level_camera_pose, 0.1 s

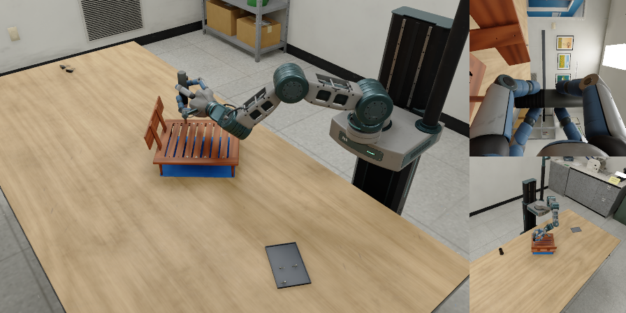R -188 764 1399, -67 -2 75, 54 -71 46, 41, tips 0 -31 156, 32 0 156, 0 30 155, -29 0 156. Base. Camera 1746, 0 61 79, 100 0 0
R453691600433498575554429546041t500500500i500500500m500500500r500500500 B500500500

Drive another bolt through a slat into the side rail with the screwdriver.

R453692600433499575553430547026t498527487i473488487m488472485r539490475
